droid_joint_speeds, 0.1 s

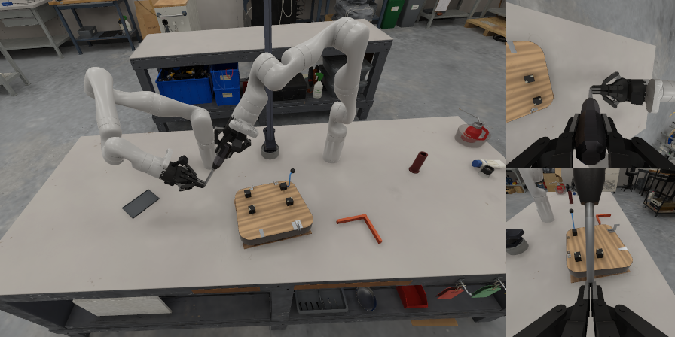R joints -77 57 -75 109 1 59 97, 400 -308 222, 0 81 -59, 100 0 0, 2. L joints 34 26 -22 70 -9 60 -49, 398 -186 379, 3 -52 -86, 0 -86 52, 30. Camera 1043 -77 929, -71 -2 -71, 2 100 -5

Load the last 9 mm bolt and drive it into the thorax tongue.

[0.00, 0.00, 0.00, 0.00, 0.00, 0.00, 0.00, 0.80, 0.00, 0.00, 0.00, 0.00, 0.00, 0.00, 0.00, 0.77]
